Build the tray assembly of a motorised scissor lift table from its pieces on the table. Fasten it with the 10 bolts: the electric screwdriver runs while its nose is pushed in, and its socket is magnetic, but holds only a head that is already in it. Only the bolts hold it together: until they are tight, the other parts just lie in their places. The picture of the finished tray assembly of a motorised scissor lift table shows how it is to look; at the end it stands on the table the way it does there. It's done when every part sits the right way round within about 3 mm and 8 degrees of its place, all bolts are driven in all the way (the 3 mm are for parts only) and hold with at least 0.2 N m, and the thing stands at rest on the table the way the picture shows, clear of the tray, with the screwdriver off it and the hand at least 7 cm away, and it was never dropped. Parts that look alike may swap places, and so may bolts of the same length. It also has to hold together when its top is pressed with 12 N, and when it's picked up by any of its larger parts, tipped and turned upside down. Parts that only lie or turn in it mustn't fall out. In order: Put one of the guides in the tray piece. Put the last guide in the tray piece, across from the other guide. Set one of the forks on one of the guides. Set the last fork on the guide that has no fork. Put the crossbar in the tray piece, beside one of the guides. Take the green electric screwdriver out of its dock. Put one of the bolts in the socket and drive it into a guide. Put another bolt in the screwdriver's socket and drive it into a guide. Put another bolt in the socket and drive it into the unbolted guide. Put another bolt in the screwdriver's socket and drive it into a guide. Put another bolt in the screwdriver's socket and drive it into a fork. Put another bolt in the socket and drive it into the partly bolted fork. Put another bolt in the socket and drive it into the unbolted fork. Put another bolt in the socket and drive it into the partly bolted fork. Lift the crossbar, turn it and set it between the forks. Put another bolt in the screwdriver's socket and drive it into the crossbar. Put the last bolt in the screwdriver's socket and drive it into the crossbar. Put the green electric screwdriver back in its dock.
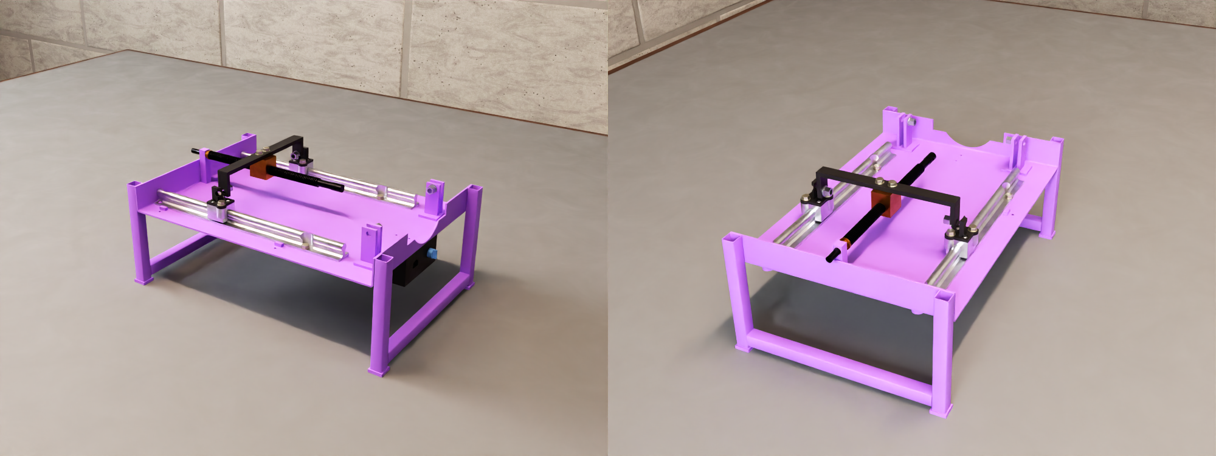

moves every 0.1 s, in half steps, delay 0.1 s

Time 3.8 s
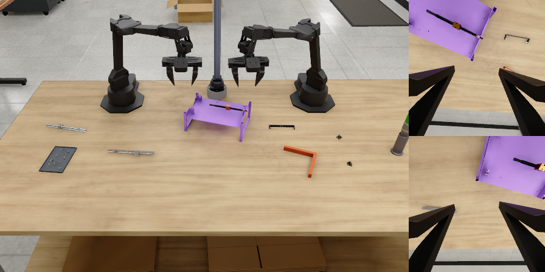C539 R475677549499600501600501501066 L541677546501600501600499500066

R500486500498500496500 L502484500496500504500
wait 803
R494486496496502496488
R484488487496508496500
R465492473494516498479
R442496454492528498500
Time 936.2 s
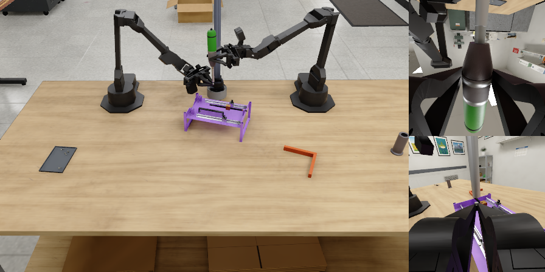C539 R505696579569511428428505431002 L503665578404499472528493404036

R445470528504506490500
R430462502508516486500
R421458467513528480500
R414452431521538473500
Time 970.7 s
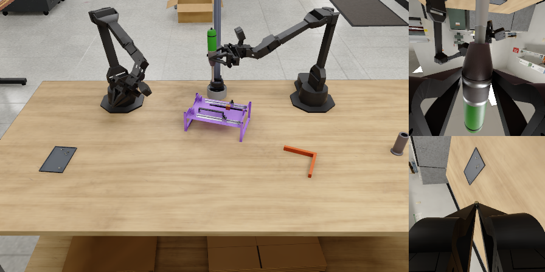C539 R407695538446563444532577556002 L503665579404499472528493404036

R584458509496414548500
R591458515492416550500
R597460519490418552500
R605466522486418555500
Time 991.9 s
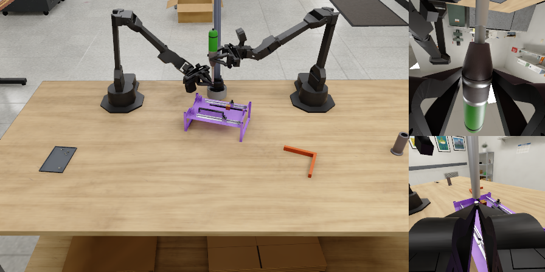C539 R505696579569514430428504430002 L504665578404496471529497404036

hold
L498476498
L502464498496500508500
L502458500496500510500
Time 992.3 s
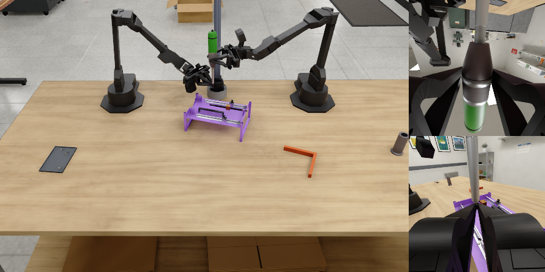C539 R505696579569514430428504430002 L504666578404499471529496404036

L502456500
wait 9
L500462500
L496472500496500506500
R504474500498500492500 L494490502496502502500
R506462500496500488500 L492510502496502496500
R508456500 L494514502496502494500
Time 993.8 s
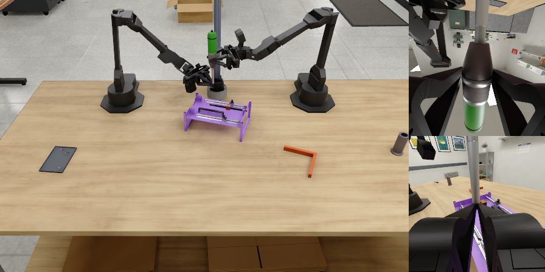C539 R505695579569514429428504430002 L503667578404499472528495404036

R508454500496500488500 L496510502
L496510500
hold
R508460502 L498496500500500500500
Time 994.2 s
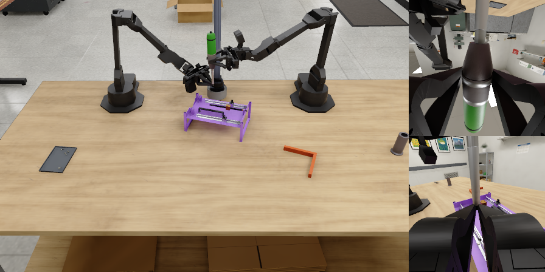C539 R505696579569514429428504431002 L503668578404500472528493404036

R506470502498498492500 L498482500500500506500
R506474502 L498476500
hold
R506474504496498494500
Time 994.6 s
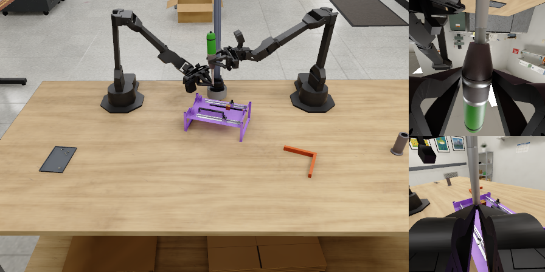C539 R505696579569515429428505431001 L503668578404500472528493404036

hold
hold
hold
hold
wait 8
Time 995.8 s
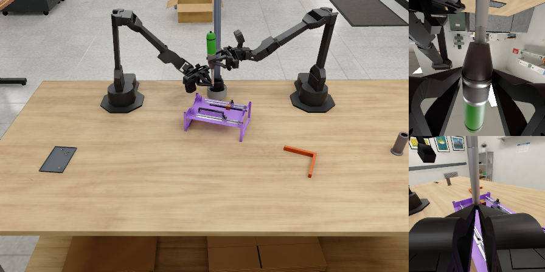C539 R505696579569515429428504431001 L503668578404500472528493404036

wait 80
R506474502 L500474502
R504478502500500494500 L502464502498500510500
R504482500500500494514 L502458502496500510500
L502456502
hold
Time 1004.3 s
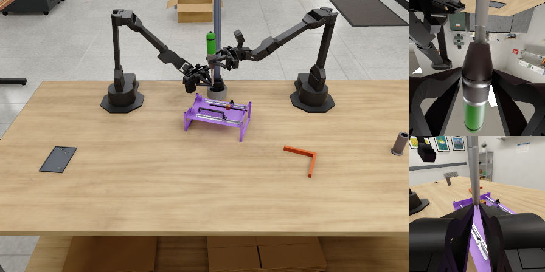C539 R505696579569515429428505431015 L503668578404500472528493404036

hold
R498482504 L502458502
R488480512 L502460502
R473480525502498494500
R455478532506496494500
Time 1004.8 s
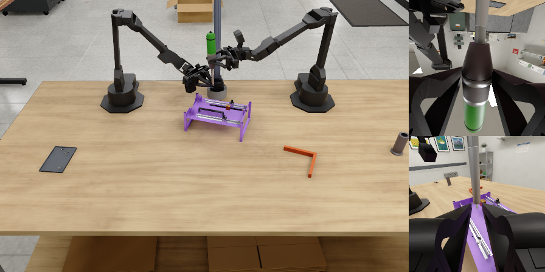C539 R504696579569515429428505431015 L503668578404500472528493404036

R439478526512492492500 L508458498
R426484501524488487500 L522458493496496514500
R417496479532482487500 L539464485496494514500
R417506469536482491500 L559470474499490516500
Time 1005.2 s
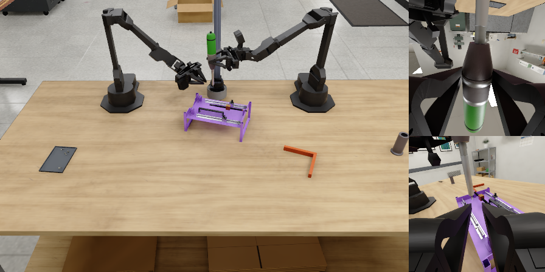C539 R495695583573518434432513428015 L504669577404500472528493404036

R423512471530484497500 L577474465499486516500
R439514484522488499500 L591484461499484516500
R456510494514492500500 L597490463499484516500
L591492469499484516500
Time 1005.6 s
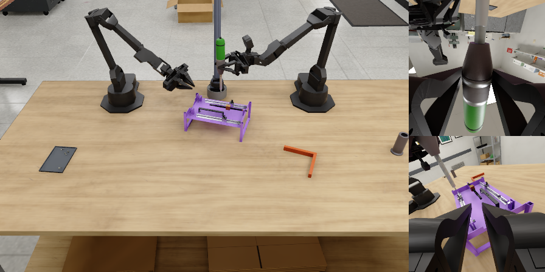C539 R482699578578528444438528427015 L516673571407498464536494407036

L577498475498488514500
R498492502500498498500 L553510484498490510500
R502490500 L534520491498494508500
L518518495
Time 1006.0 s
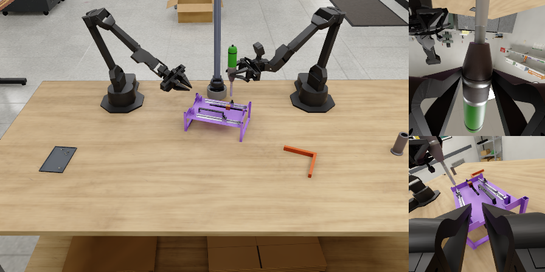C539 R481700578578529445438528427015 L525678568409497459541496409036

L508518498
L504506498
R502488500 L502492498
L500478498496500506500
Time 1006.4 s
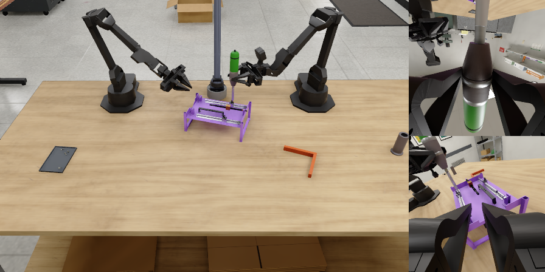C539 R481700578578530446438528426015 L527683568409496458542496409036

L500470498496500508500
hold
hold
hold
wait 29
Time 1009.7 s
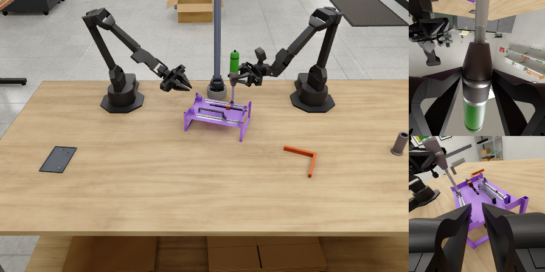C539 R481700578579530446438528426015 L527683568409496458542496409036

hold
hold
hold
hold
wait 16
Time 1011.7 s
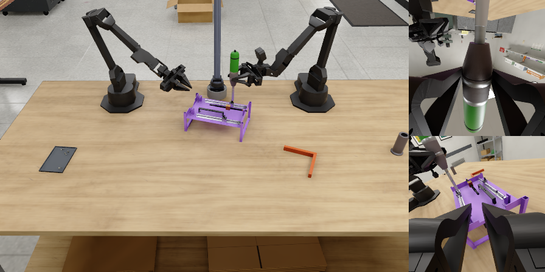C539 R481700578579530446438528426015 L527683568409496458542496409036

hold
hold
hold
hold
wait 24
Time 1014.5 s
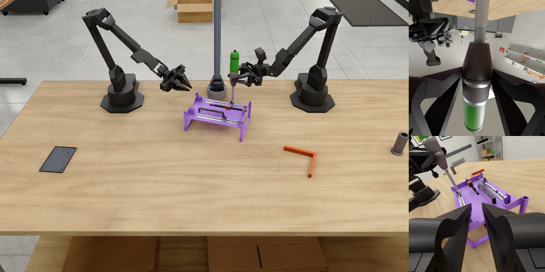C539 R481700578579530446438528426015 L527683568409496458542496409036

hold
hold
hold
hold
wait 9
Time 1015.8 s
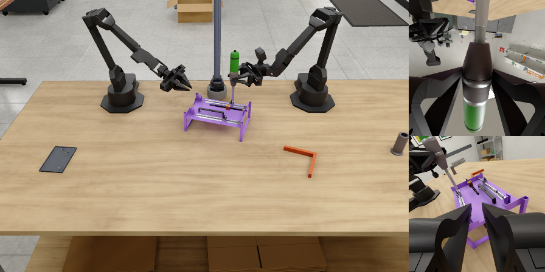C539 R481700578579530446438528426015 L527683568409496458542496409036

hold
L498474496
L498480494498498508500
L498482492500496508500
L498484492
L498484494
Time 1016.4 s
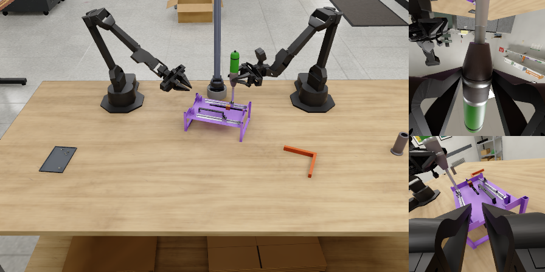C539 R481700578579530446438528426015 L527684567410497457543497410036

L496484498498500506500
L494486498498500504500
L494488498
L494490498498500502500
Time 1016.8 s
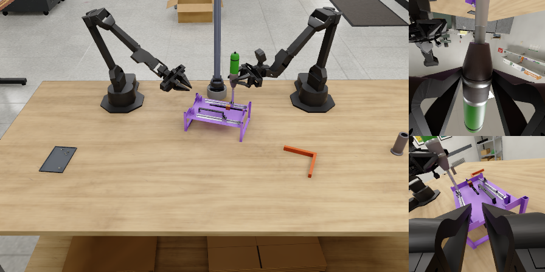C539 R481700578579530446438528426015 L527685567410497457544497410036

L494490500
L494488500
L496486500498500504500
L496484500
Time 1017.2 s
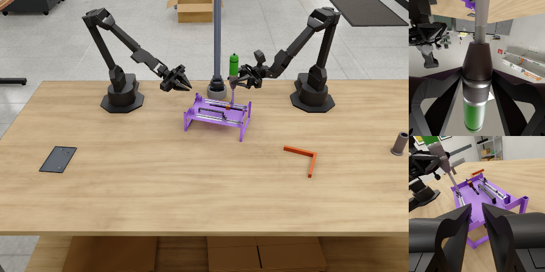C539 R481700578579530446438528426015 L527686567410499457543497410036

hold
hold
hold
hold
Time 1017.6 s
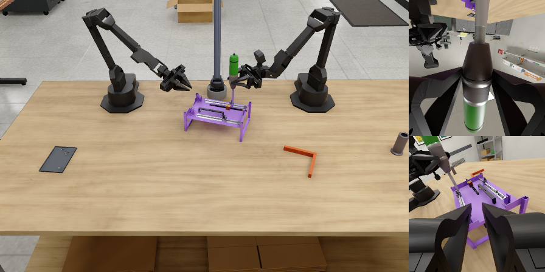C539 R481700578579530446438528426015 L527686567410499457543497410036

hold
hold
hold
hold
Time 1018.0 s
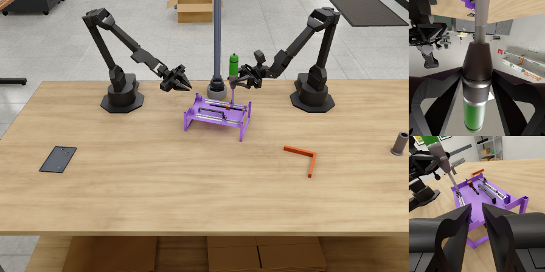C539 R481700578579530446438528426015 L527686567410499457543497410036

hold
hold
hold
hold
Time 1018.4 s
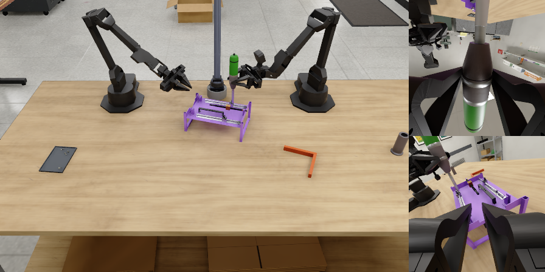C539 R481700578579530446438528426015 L527686567410499457543497410036

hold
hold
hold
hold
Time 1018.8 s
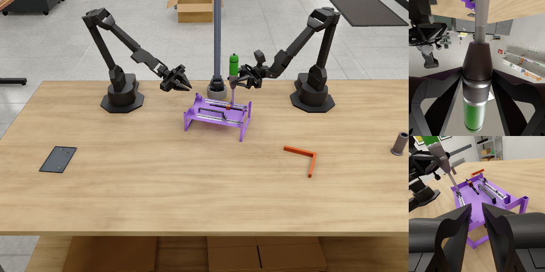C539 R481700578579530446438528426015 L527686567410499457543497410036

hold
hold
hold
hold
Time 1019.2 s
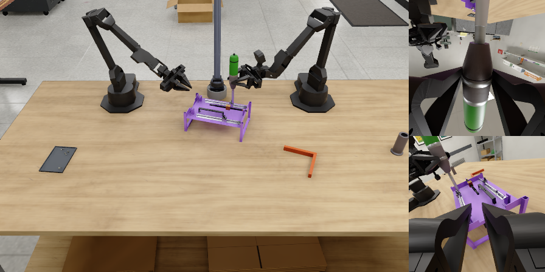C539 R481700578579530446438528426015 L527686567410499457543497410036

hold
hold
hold
hold
